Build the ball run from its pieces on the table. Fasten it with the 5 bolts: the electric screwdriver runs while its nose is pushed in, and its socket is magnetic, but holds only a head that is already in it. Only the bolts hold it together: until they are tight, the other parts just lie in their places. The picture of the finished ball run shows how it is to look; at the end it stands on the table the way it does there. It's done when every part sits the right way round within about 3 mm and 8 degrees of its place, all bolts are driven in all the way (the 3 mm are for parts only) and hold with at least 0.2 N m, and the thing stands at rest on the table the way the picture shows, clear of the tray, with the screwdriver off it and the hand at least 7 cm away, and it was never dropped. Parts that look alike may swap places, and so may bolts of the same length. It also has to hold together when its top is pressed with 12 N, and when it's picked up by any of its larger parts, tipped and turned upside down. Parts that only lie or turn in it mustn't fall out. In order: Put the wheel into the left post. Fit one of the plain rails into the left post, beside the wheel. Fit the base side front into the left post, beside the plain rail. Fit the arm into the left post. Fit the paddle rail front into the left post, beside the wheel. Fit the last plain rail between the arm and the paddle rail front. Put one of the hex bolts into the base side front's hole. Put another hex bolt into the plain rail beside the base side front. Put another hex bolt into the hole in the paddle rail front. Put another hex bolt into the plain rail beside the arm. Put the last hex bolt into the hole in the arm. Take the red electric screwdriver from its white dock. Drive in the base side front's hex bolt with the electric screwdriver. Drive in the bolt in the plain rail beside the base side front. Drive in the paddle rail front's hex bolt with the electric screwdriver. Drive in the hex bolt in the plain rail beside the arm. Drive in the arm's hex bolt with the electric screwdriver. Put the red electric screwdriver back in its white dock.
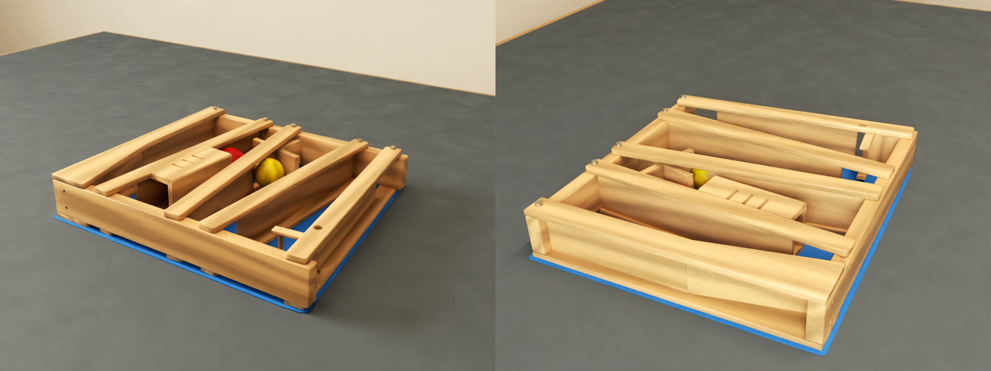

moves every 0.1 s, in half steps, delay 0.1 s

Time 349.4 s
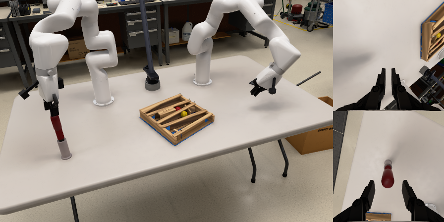C532 R376643488489599491434500575058e394565599 L612677577448585512415451480012e579576638

L562500560533418480500
L558500560533418480500e493484538
L555500565533416482500
L551500566532416484500
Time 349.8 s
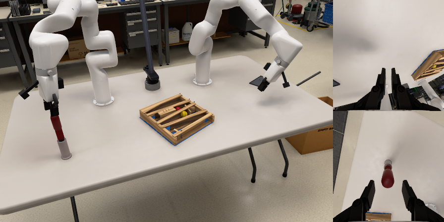C532 R376643488489599491434500575058e394565599 L625677590456590504439474425012e578573646

L550500570530414484500e488486535
L546500571528414487500
L544498571528414487500
L539498570526414487500
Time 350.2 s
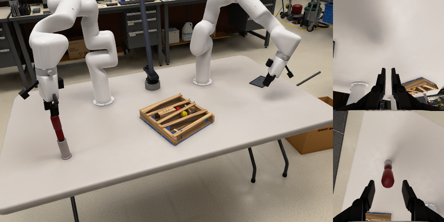C532 R376643488489599491434500575058e394565599 L635677604464593499495497400012e576570652

L538500572524414487500e483488532
L532498571521418490500
L527498570521418490500
L525498571519418490500
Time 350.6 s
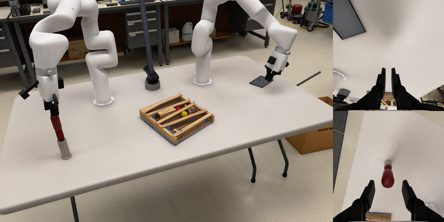C532 R376643488489599491434500575058e394565599 L642676619473596496554511417012e572568658

L521500567517420491500
L519498570517420491500
L514498565515426493500
L512498563513428494500
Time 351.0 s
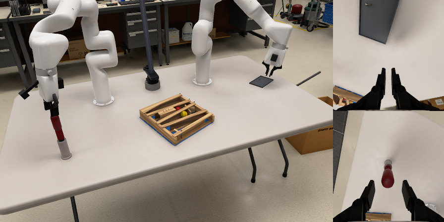C532 R376643488489599491434500575058e394565599 L646676634482598495591515462012e567566662

L509500559511430492500
L507498558509430492500
L504500554507436495500
L504500552507440495500
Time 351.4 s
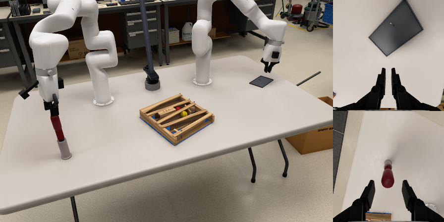C532 R376643488489599491434500575058e394565599 L648676646490599495599511513012e562565666

L501500549507442493500
L500498545505444493500e478498502
L499498541505450495500
L499500537503454495500
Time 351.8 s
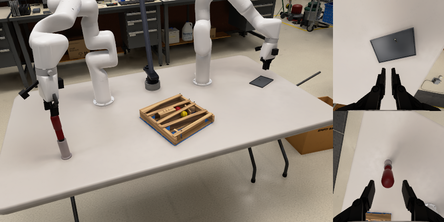C532 R376643488489599491434500575058e394565599 L649676656496600496585506553012e558564668

L498500533503458495500
L498498533503460495500
L497500527502466498500
L497500527502468498500
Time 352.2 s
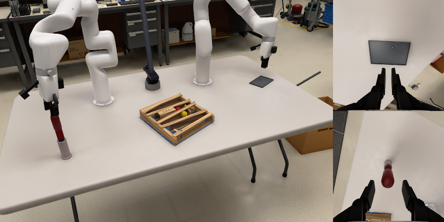C532 R376643488489599491434500575058e394565599 L648676663500600497565502576012e555564668

L498500521501474496500
L497498517501478496500
L496500513500482498500
L498500511500488500500
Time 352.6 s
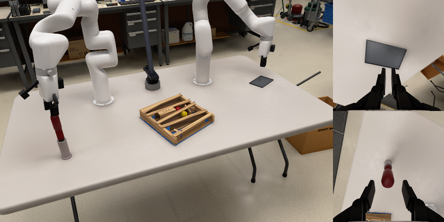C532 R376643488489599491434500575058e394565599 L647676667503600498550500587012e553564668

L499500506500492500500
L500500502
L500500500
hold
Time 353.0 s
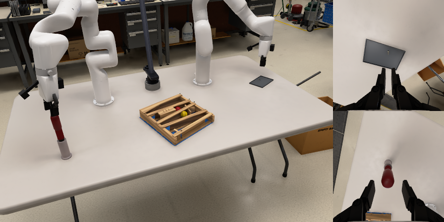C532 R376643488489599491434500575058e394565599 L647676669503600498545500589012e552564669

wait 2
L500502500
L500510500
L498522500502500500500
L498542498
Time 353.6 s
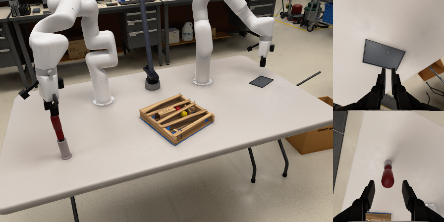C532 R376643488489599491434500575058e394565599 L647677669503600498546500589012e553564669

L502554498
L500556498
L500548498
L498532498
